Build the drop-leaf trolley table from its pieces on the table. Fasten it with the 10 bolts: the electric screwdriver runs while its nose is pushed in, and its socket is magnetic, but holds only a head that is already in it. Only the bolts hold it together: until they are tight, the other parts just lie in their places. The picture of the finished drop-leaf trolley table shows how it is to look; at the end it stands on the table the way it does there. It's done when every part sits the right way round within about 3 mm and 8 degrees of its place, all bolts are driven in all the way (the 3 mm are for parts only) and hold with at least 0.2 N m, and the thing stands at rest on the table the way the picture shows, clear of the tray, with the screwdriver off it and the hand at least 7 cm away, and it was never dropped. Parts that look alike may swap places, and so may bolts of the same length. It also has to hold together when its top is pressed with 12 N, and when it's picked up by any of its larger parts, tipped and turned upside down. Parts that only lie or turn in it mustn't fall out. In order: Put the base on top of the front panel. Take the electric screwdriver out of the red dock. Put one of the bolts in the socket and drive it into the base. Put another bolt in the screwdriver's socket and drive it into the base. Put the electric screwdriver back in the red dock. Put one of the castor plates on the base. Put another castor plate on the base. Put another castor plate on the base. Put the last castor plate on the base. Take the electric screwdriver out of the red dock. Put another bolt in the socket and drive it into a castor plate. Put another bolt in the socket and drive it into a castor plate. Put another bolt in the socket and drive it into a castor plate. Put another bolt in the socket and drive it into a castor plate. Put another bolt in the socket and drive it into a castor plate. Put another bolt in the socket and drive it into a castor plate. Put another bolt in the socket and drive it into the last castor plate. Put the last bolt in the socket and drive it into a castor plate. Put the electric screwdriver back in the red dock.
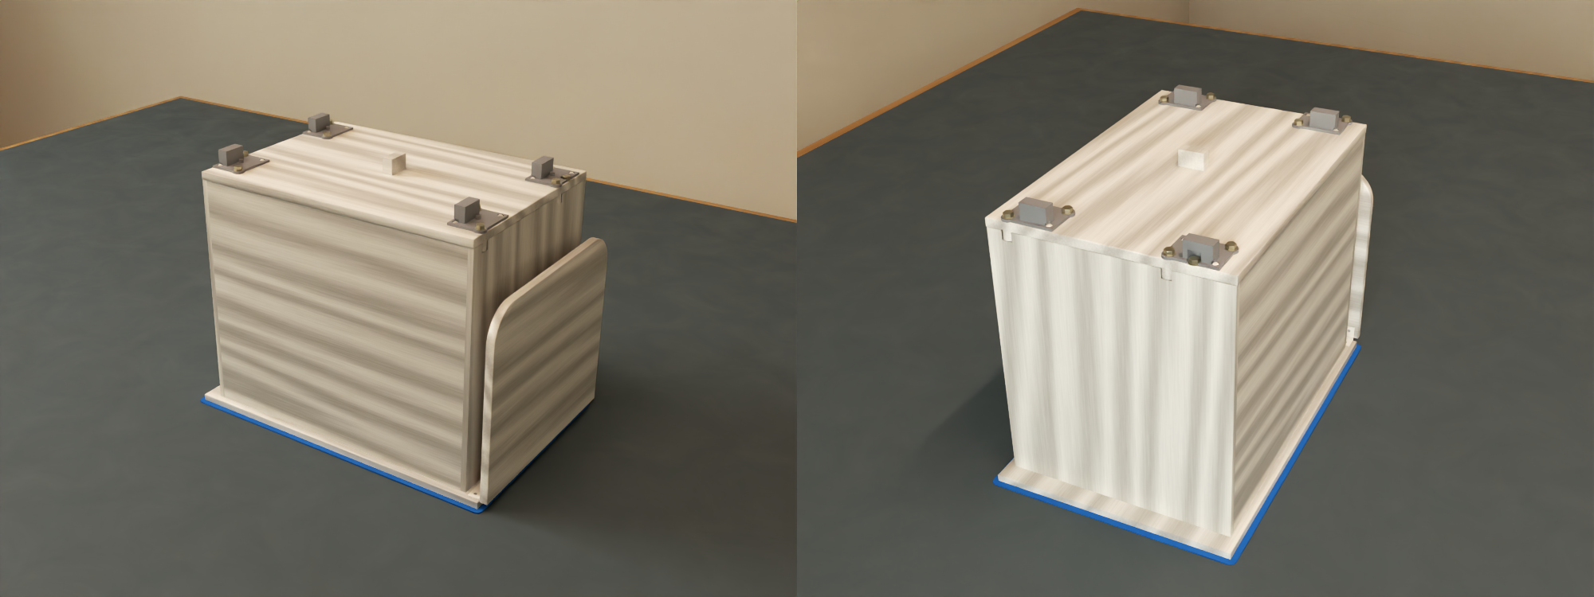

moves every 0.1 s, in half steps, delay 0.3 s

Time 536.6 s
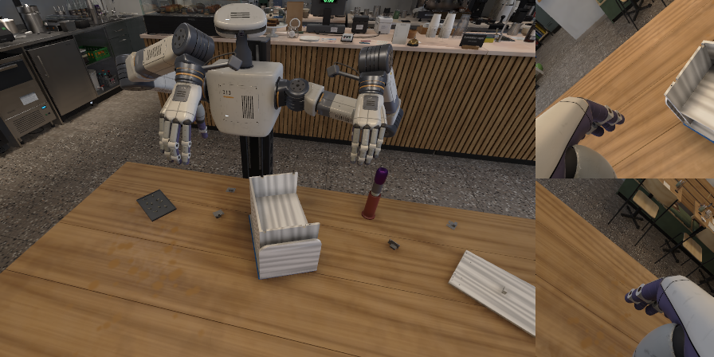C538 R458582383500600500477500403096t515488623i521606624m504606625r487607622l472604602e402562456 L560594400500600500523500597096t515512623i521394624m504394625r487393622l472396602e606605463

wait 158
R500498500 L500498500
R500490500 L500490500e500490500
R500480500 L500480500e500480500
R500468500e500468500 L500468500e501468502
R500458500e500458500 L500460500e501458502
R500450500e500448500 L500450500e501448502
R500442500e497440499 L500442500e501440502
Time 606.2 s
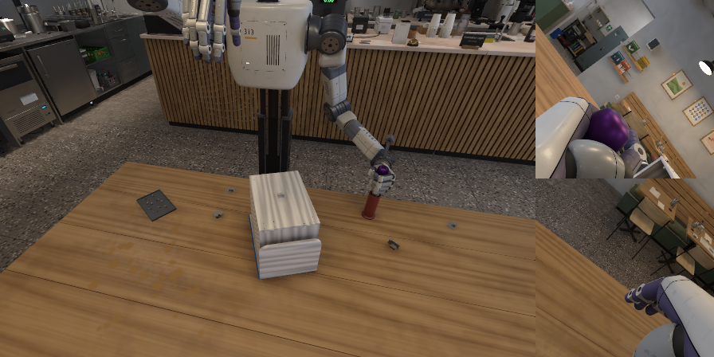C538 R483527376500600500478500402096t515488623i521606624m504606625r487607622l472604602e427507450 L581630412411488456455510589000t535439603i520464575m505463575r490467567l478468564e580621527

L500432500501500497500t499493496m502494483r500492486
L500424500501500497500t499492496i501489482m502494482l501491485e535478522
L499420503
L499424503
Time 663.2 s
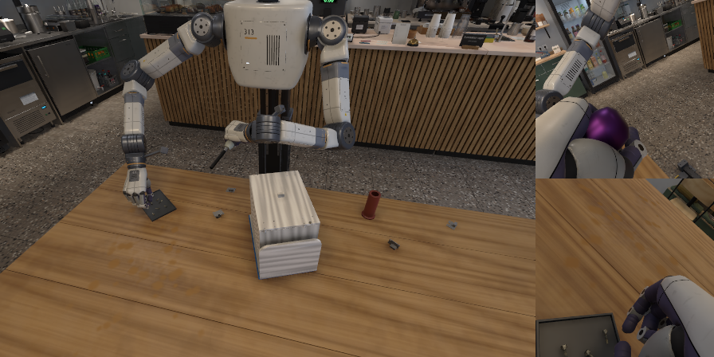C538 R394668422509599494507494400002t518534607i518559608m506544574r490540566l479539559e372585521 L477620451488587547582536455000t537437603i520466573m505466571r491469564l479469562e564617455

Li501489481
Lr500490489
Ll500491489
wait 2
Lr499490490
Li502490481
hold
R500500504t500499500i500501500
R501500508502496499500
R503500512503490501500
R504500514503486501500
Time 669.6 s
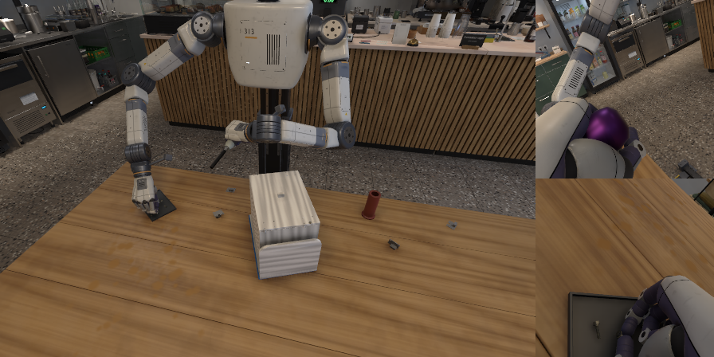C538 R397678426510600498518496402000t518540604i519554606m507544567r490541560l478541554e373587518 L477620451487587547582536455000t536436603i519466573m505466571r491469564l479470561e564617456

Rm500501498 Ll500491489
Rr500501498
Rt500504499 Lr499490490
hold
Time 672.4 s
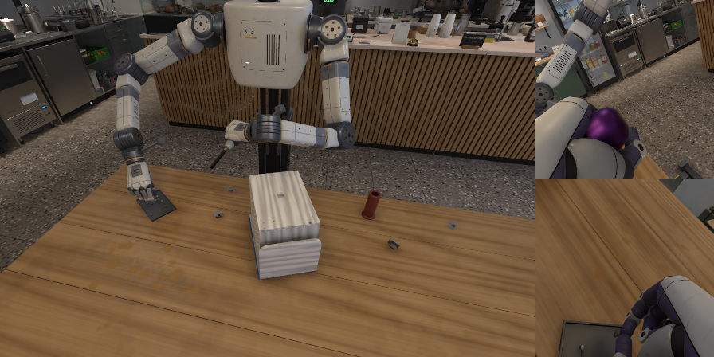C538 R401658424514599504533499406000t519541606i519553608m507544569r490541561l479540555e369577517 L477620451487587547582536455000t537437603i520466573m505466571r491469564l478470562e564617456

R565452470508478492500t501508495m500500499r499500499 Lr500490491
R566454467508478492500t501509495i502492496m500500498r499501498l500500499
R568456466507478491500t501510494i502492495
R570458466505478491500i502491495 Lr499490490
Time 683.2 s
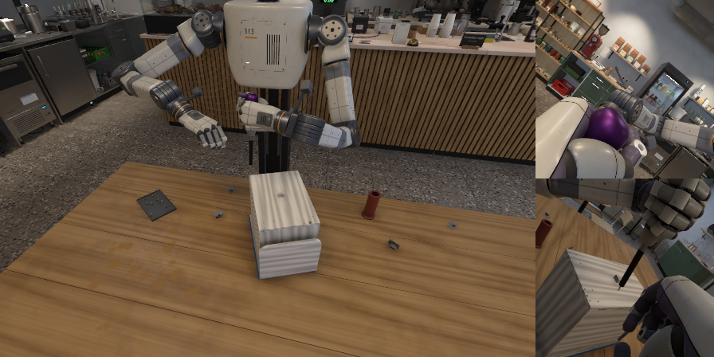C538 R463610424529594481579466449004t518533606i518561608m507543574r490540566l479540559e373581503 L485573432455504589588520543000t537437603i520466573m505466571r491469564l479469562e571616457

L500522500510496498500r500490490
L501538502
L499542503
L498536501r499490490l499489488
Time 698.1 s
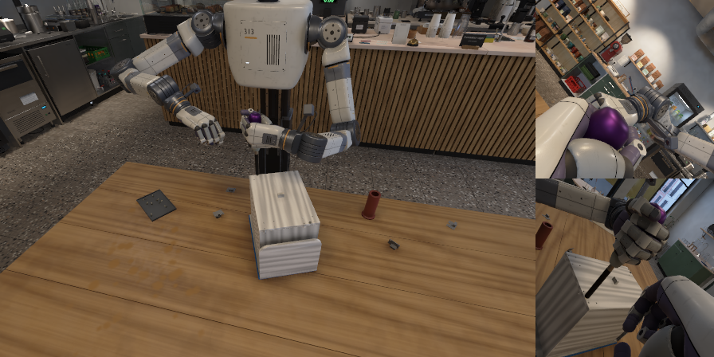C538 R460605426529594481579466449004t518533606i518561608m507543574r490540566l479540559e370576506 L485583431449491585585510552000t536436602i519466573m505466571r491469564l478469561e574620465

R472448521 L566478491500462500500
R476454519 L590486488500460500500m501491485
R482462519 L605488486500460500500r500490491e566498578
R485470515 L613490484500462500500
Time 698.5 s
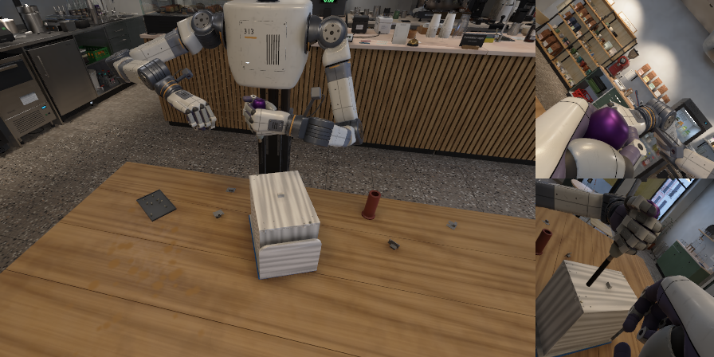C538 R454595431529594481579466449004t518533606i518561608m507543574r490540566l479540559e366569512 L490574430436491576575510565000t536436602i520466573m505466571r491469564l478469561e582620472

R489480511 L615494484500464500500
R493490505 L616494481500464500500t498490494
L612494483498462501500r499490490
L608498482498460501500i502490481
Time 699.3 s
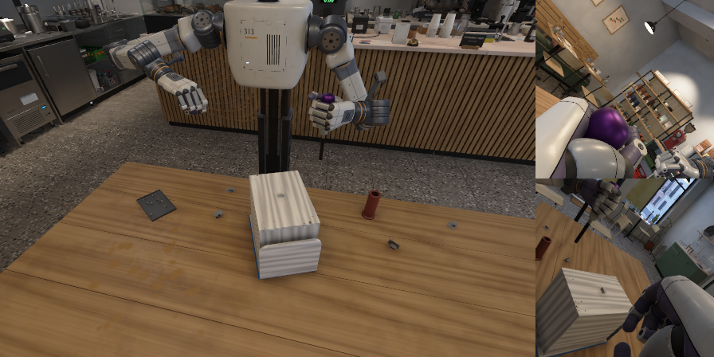C538 R450586435529594481579466449004t518533606i518561608m507543574r490540566l479540559e364564516 L532572421405490531530510595000t537436603i520466573m505466571r491468564l478469561e600617503

L606538483500460500500
L604546484500460500500
L598552486498460501500t497490494
L589560488500460500500
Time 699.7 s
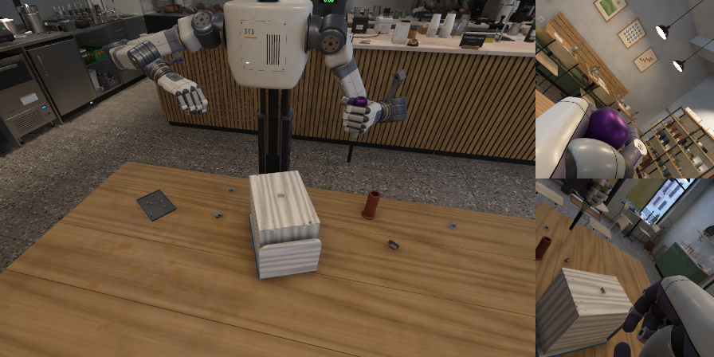C538 R450587435529594481579466449004t518533606i518561608m507543574r490540566l479540559e364564516 L553576417401491504503510599000t537436603i520466573m505466571r491468564l478469561e597617516

L572562491500460500500r498490490
L552562495500462500500e451506538
L532558499499466498500e466498543
L515552500501476497500e483492538
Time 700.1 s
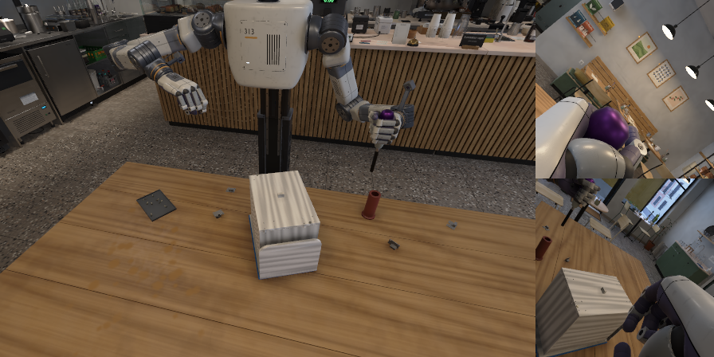C538 R450587435529594481579466449004t518533606i518561608m507543574r490540566l479540559e364564516 L572586413403490477476510597000t537436603i520466573m505466571r491468564l478469561e588619524

L504548500502486499500e496492526
L500544500e505490517
L500538500r499490490e509492511
L500520500
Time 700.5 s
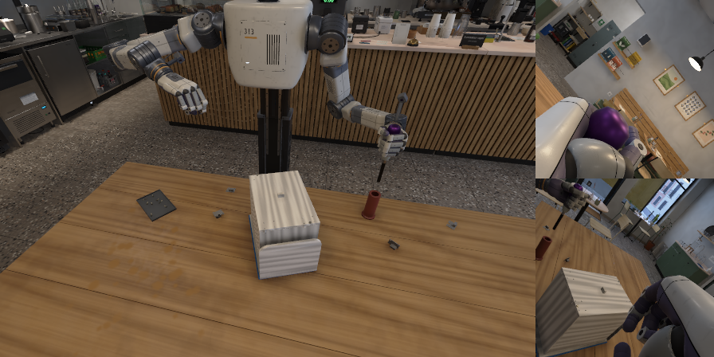C538 R450587435529594481579466449004t518533606i518561608m507543574r490540566l479540559e364564516 L578597412410490458457510590000t537436603i520466573m505466571r490468564l478469561e583618531

L500506500501500497500
hold
hold
hold
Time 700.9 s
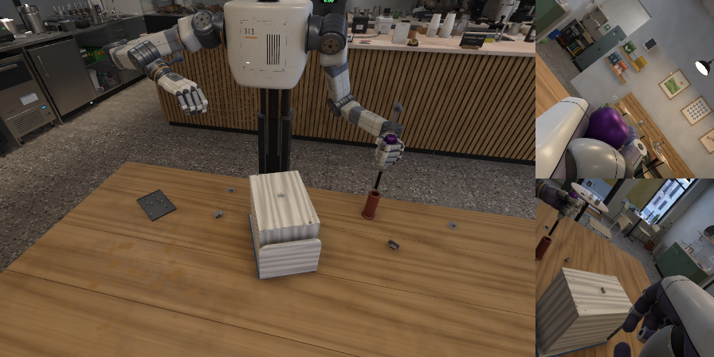C538 R450587434529594481579466449004t518533606i518561608m507543574r490540566l479540559e364564516 L578604412411490456455510589000t537436603i520466573m505466571r491468564l478469561e584617532

hold
L501500502
L500504500
L500510500r500490490
L499512498
L502512499
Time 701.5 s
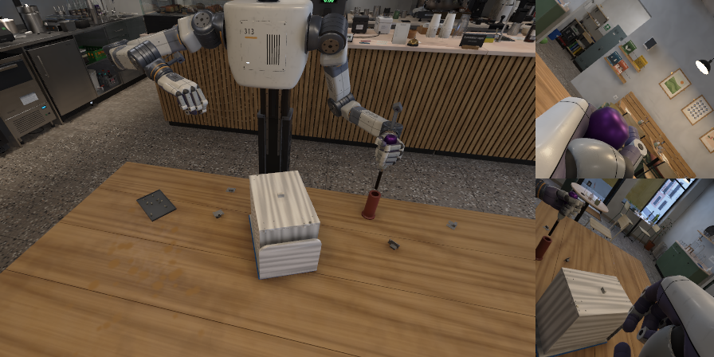C538 R450587435529594481579466449004t518533606i518561608m507543574r490540566l479540559e364564516 L578604412411491456456510589000t537436603i520466573m505466571r491468564l478469561e584617532

L502512499
L500510500499498498500
L500510500r499490490
L500512500
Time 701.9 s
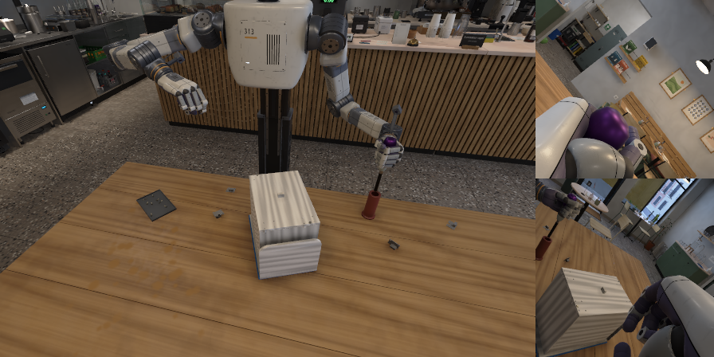C538 R450587435529594481579466449004t518533606i518561608m507543574r490540566l479540559e364564516 L578606412411490456456510589000t537436603i520466573m505466571r491468564l478469561e583618531

L500512500
L498512501
L498512501
L498512501t496490494
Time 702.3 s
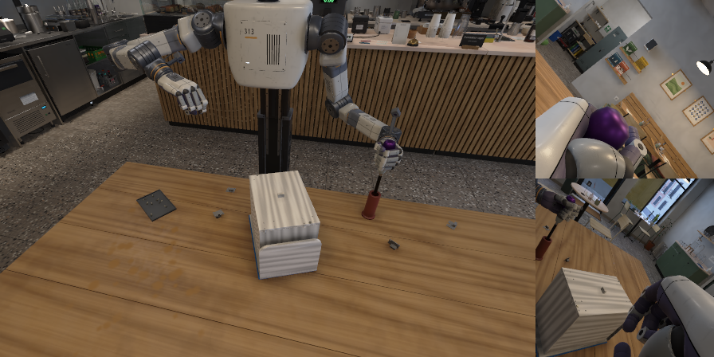C538 R450587435529594481579466449004t518533606i518561608m507543574r490540566l479540559e364564516 L578609412411490456455511589000t537436603i520466573m505466571r491468564l478469561e581619531

L500508500
L500504500
hold
Lr498490490
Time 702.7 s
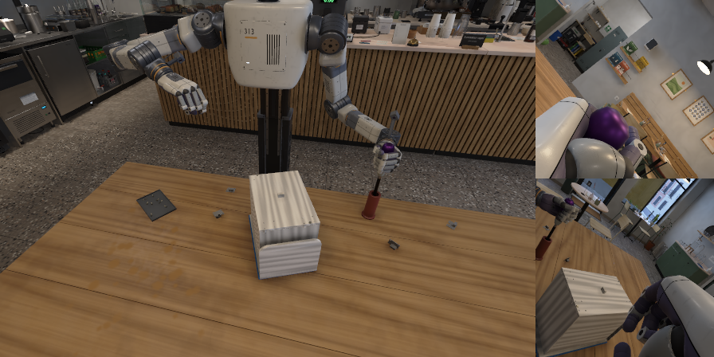C538 R450587435529594481579466449004t518533606i518561608m507543574r490540566l479540559e364564516 L578611412411490456455511589000t536436603i520466573m505466571r491468564l478469561e580620530

Lt497490494
hold
L498514501
L498534501e494504496
L500550500
L500558500r499490490
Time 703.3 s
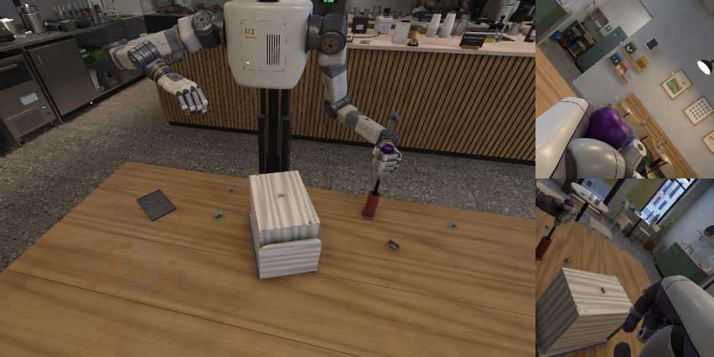C538 R450587435529594481579466449004t518533606i518561608m507543574r490540566l479540559e364564516 L578612412411491456455511589000t536436603i519466573m505466571r490468564l478469561e579620530

L500556500
L500546500t498490494
L500528500
hold
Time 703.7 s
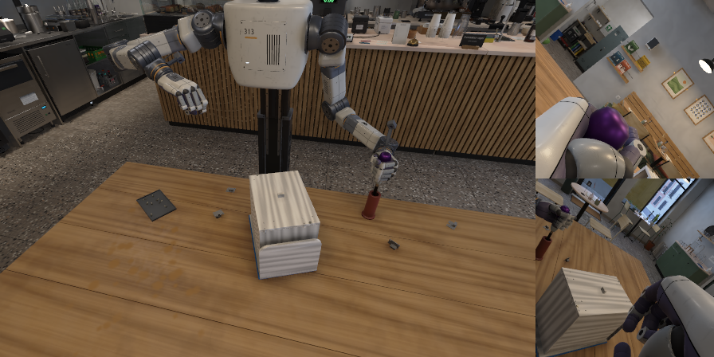C538 R450587435529594481579466449004t518533606i518561608m507543574r490540566l479540559e364564516 L578622412411490456455511589000t536436603i519466573m505466571r491468564l478469561e576622528

Li502489481
hold
hold
L500500500r500490490
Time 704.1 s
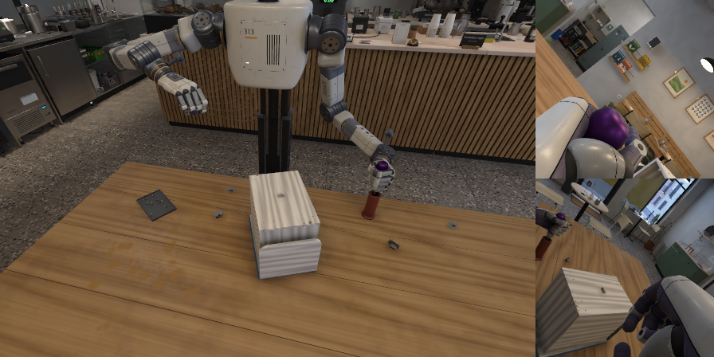C538 R450587435529594481579466449004t518533606i518561608m507543574r490540566l479540559e364564516 L578627412411490456455511589000t537436603i519466573m505466571r491468564l478469561e575622526

L500504500
L500508500
L500512500
L500512500
L500512500
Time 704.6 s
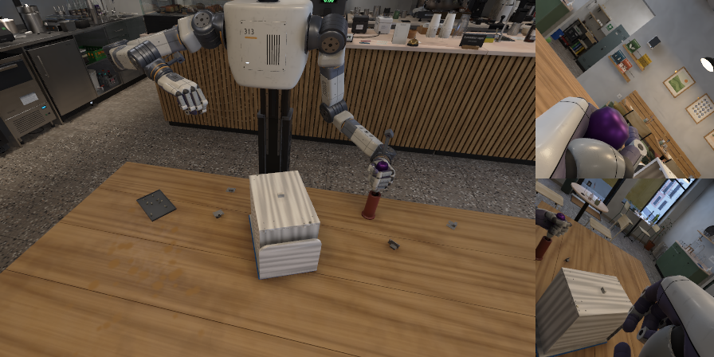C538 R450587435529594481579466449004t518533606i518561608m507543574r490540566l479540559e364564516 L578628412411491456455511589000t537436603i519466573m505466571r491468564l478469561e575623526

L500510500r499490490
L500512500
L499512503
L499512503
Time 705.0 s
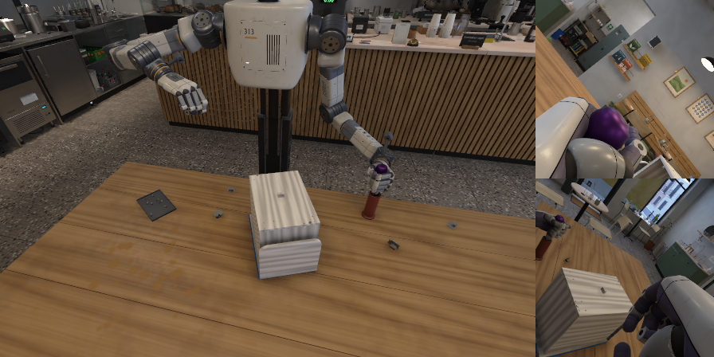C538 R450587435529594481579466449004t518533606i518561608m507543574r490540566l479540559e364564516 L578631412411490456455511589000t537436603i519466573m505466571r491468564l478469561e574623525

L500498500
L498496501
hold
hold
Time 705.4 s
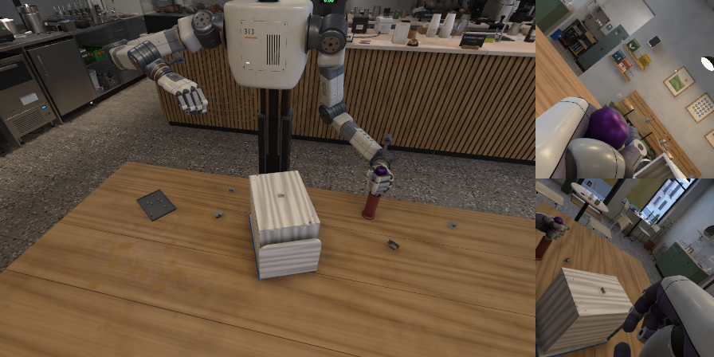C538 R450587434529594481579466449004t518533606i518561608m507543574r490540566l479540559e364564516 L579632412411491456455511589000t537436603i519466573m505466571r491468564l478469561e574623524

hold
Lr498490490
hold
L499500498t497489493
L498504494
L499504492
L502504495r499490490
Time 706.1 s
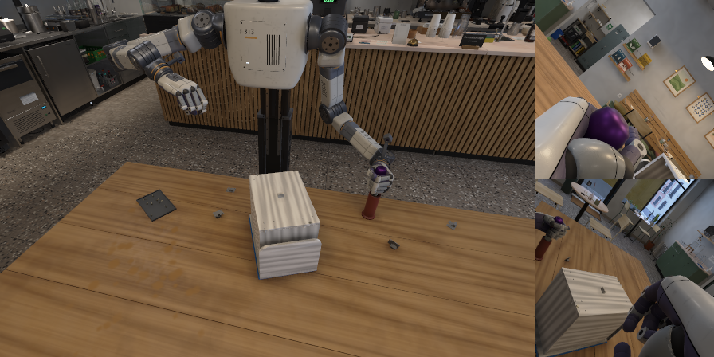C538 R450587435529594481579466449004t518533606i518561608m507543574r490540566l479540559e364564516 L578632412411491456455511589000t537436603i519466573m505466571r490468564l478469561e574623525

L504502498
L506500504
L505500507
L502500510
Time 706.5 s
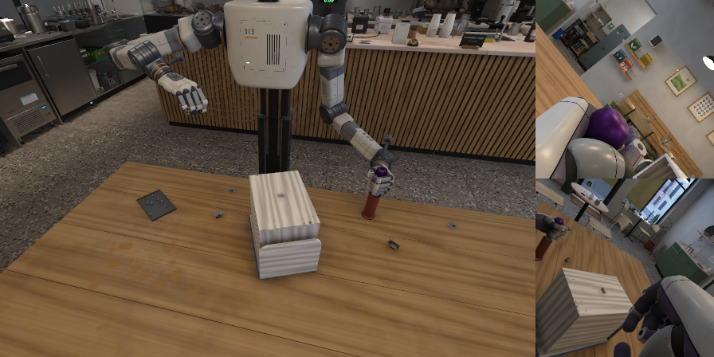C538 R450587435529594481579466449004t518533606i518561608m507543574r490540566l479540559e364564516 L579633411411491455455510589000t536436603i519465573m505466571r491468564l478469561e574623524

L498502510
L493502509
L491502508
L489502505
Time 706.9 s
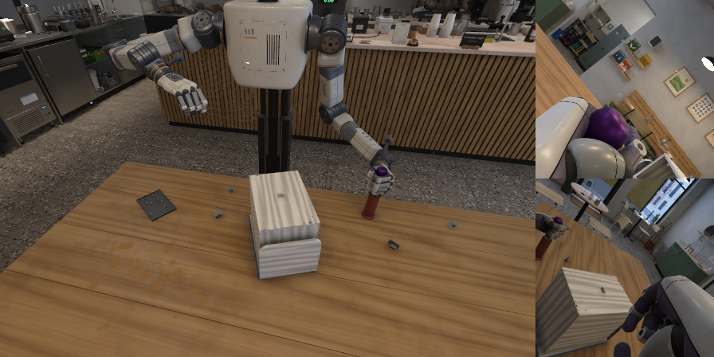C538 R450587434529594481579466449004t518533606i518561608m507543574r490540566l479540559e364564516 L579633412411490456455511589000t536436603i519465573m505466571r491468564l478469561e574623524

L489504500r500490490
L490502496
L491502495
L495502493
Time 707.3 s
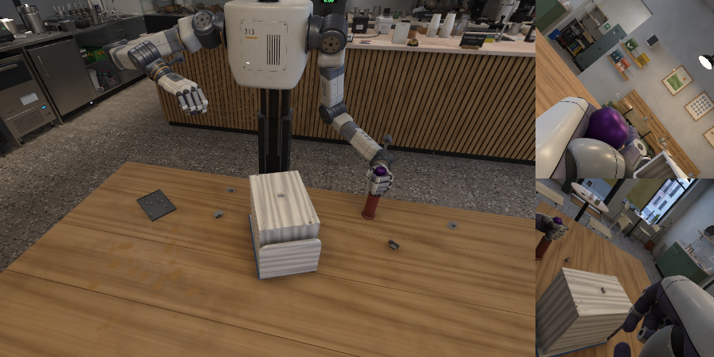C538 R450587434529594481579466449004t518533606i518561608m507543574r490540566l479540559e364564516 L578633412410491457456512589000t536436603i519465573m505466571r491468564l478469561e574623524

L496502495
L498502501
L499504503
Li503489482m501492484r499490490
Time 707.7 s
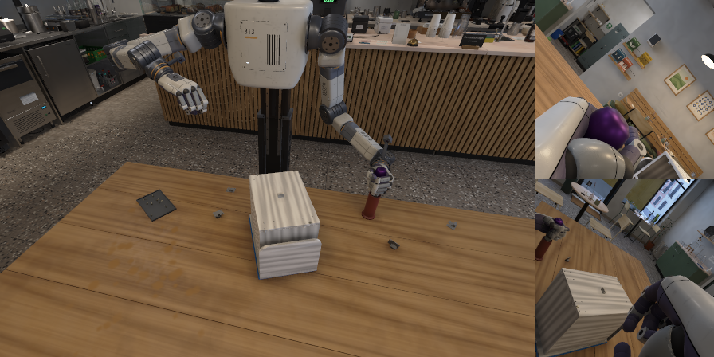C538 R450586435529594481579466449004t518533606i518561608m507543574r490540566l479540559e364564516 L579633411411492456455511589000t537436603i519465573m506466571r491468564l478469561e574623524

hold
hold
hold
L496502502
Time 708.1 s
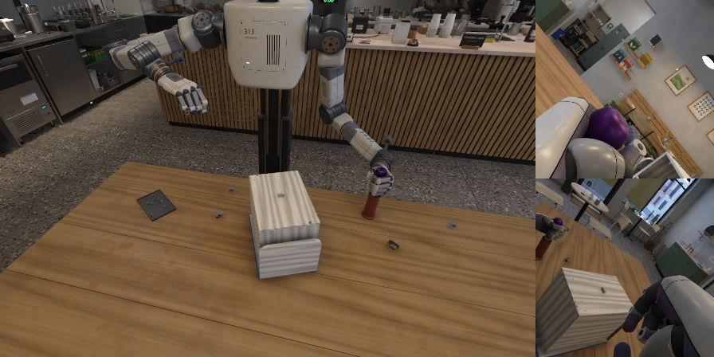C538 R450587435529594481579466449004t518533606i518561608m507543574r490540566l479540559e364564516 L579633412411492456455511589000t537436603i520465573m505466571r491468564l478469561e574623524

hold
Lt498499499i500496495m500496495r499497497l500495495
Lt499505505i500499505m500497499
Lt499524517i501492532m500494516r499498509l500498499
Lt490547522i502463550m500468544r498484539l500496518
Lt483557516i502436544m499438550r497449555l496474542
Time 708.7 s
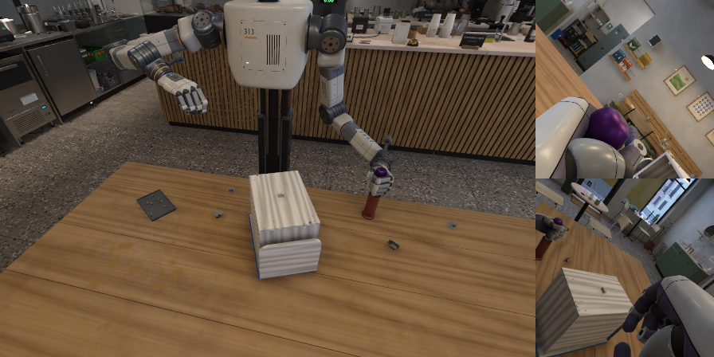C538 R450587435529594481579466449004t518533606i518561608m507543574r490540566l479540559e364564516 L579633412411491456455511589000t536438603i519465574m505466572r491469565l478469562e574623524

Lt483548505i501443520r498435546l493438541
Lt487532497i499463499m499458510r499446518l495435521
Lm500482500l496453497
Lm500490499r500486497l502482493
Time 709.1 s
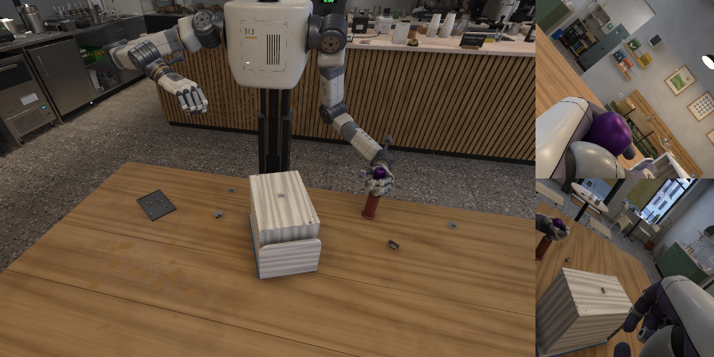C538 R450587435529594481579466449004t518533606i518561608m507543574r490540566l479540559e364564516 L579633412411492456455511589054t525489627i522417628m505424623r488440616l476458596e574623524

Lr500491499l501492496
hold
Lr500498500
hold
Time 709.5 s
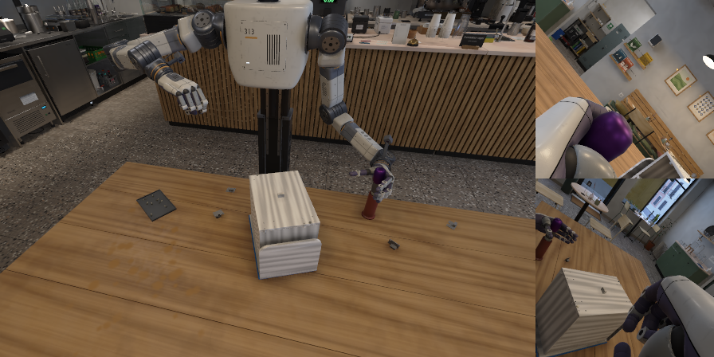C538 R450587435529594481579466449004t518533606i518561608m507543574r490540566l479540559e364564516 L579634412411492456455511589096t516511623i521396625m504395626r488397622l471398604e574623524

L499502503
L511504511
L527504517
L540504522
L550504526
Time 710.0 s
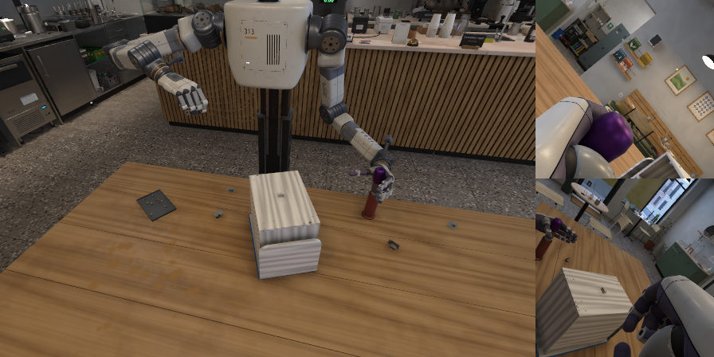C538 R450587435529594481579466449004t518533606i518561608m507543574r490540566l479540559e364564516 L580634412411492456455511589096t515512623i521395625m504394625r488393622l472396602e574623524

L564502532501500502500
L571498535
L571496535
L563496530
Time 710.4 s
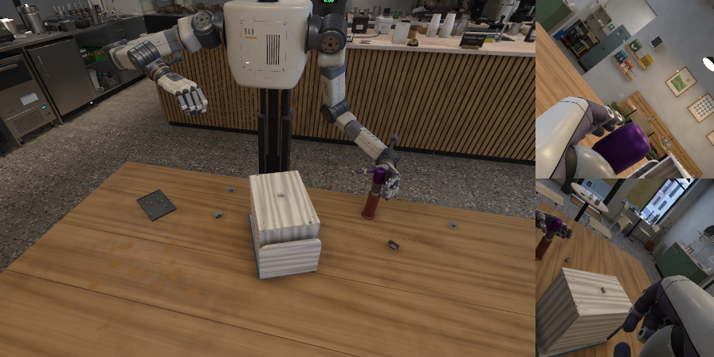C538 R450587435529594481579466449004t518533606i518561608m507543574r490540566l479540559e364564516 L590634418411491456455510589096t515512623i521395625m504394625r488393622l472396602e578622525

L549496523
L532496514
L514498507
L503500503
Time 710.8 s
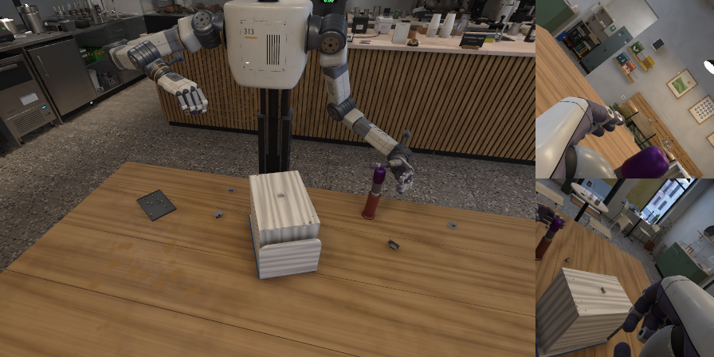C538 R450587435529594481579466449004t518533606i518561608m507543574r490540566l479540559e364564516 L602634424411491455455510589096t515512623i521395625m504394625r488393622l472396602e584620526

hold
hold
hold
B500506500
B500517500
